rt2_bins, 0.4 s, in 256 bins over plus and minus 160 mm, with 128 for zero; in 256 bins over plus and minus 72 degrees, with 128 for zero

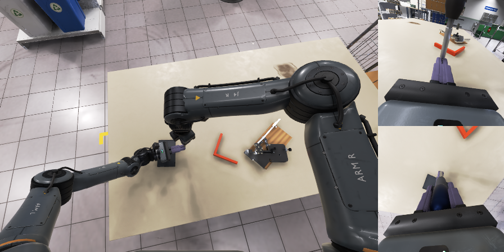R 408 23 220, 0 -1 -100, -80 -60 0, 35. L 405 33 55, 26 -96 -11, -97 -26 0, 2. Base. Head 0 69. Camera 216 0 858, 36 0 -93, 0 -100 0

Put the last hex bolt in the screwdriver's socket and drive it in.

0 126 126 127 128 128 183 255 128 128 128 128 128 128 243 128 128 128 128 128
